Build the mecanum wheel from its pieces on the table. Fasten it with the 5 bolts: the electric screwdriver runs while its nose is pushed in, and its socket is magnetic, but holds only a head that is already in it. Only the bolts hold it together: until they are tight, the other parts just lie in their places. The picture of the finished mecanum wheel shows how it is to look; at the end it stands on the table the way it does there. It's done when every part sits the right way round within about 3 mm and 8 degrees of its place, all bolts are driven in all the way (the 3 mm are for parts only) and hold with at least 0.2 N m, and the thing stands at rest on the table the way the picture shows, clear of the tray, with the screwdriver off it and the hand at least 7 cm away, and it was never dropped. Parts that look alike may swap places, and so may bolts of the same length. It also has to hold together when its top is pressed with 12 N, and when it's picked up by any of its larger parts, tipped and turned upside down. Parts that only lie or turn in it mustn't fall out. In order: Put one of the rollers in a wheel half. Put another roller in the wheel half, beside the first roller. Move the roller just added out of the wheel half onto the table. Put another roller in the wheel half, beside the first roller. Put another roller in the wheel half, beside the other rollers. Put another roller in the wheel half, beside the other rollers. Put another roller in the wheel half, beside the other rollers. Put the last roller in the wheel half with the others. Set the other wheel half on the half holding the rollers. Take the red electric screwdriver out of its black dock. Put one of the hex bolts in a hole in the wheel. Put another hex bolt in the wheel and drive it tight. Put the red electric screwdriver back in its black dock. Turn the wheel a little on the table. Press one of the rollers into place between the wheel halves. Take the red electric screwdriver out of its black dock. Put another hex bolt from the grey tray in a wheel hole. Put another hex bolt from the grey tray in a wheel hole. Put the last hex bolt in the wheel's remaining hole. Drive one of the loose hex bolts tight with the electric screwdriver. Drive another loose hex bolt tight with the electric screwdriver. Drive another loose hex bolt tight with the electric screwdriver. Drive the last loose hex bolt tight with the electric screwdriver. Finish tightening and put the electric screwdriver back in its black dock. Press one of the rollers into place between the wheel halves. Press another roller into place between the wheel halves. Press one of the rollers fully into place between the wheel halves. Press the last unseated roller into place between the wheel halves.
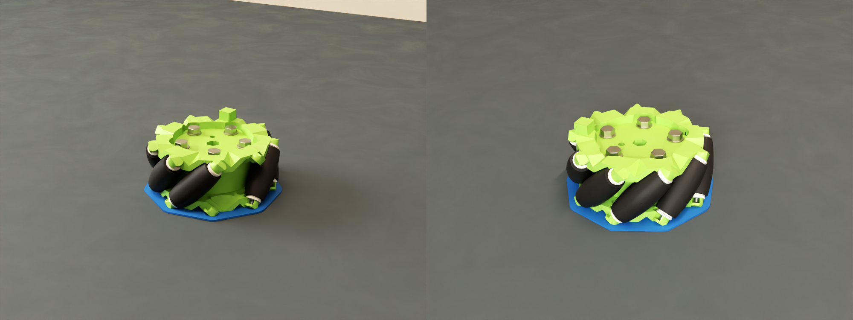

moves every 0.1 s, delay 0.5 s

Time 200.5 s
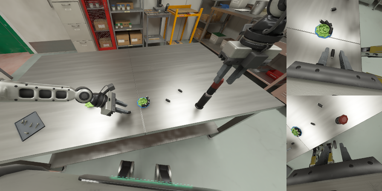C550 R574559318500600500600500492035e622516265 L479612321569571513519500402033e387535284 E505550

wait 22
L500502500
L500505500500499500500
L500509500
L500514500
L500516501
L500515501
L500511500
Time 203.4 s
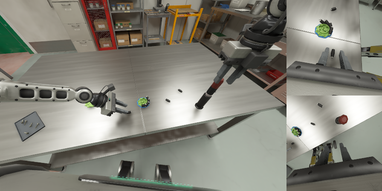C550 R574559318500600500600500492035e622516265 L479613321569571513519500402033e387535284 E505550

L500508500
L501506500
hold
L500502500
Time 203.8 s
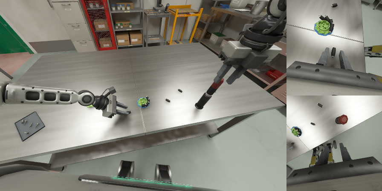C550 R574559318500600500600500492035e622516265 L479618321569571514520500402033e389538285 E505550

hold
hold
hold
hold
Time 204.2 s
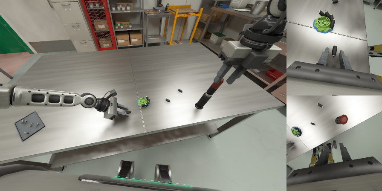C550 R574559318500600500600500492035e622516265 L479622321569571514520500402033e390541285 E505550

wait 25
L500499501
L500497501500501500492
hold
L500499500500500500496
L500500500
hold
L500500500500500500492
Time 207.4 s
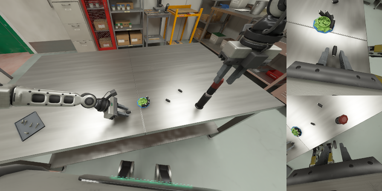C550 R574559318500600500600500492035e622516265 L479621322569571514519500402026e389541285 E505550

hold
L500500500500500500494
hold
hold
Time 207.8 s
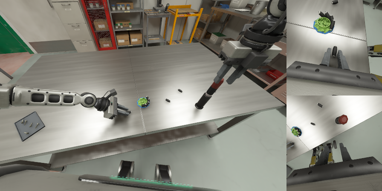C550 R574559318500600500600500492035e622516265 L479621322569571514519500402022e389541285 E505550

hold
L500500500500500500495
hold
hold
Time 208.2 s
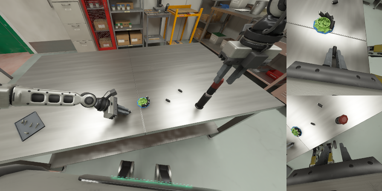C550 R574559318500600500600500492035e622516265 L479621322569571513519500402013e389541285 E505550

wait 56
L500498500
L499494500
L499489500500501500500
L500483499500502500500
L501480499500505501500
L502480500500511503500
L503484499500519505500
L505490499500528506500e515498518
L505496499501533507500
